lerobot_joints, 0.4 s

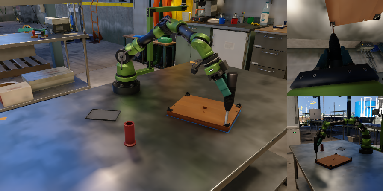R joints -30 53 -59 68 -89 -68 144, 640 44 183, 54 21 -82, -35 94 1, 37. Camera 1079 -730 534, -71 57 -40, 63 78 -2
{"j1.pos": -29.8, "j2.pos": 53.0, "j3.pos": -59.1, "j4.pos": 68.3, "j5.pos": -88.5, "j6.pos": -67.8, "j7.pos": 143.9, "grip.pos": 40}

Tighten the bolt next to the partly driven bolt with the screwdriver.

{"j1.pos": -30.1, "j2.pos": 53.4, "j3.pos": -59.0, "j4.pos": 69.0, "j5.pos": -88.3, "j6.pos": -67.0, "j7.pos": 142.9, "grip.pos": 30}
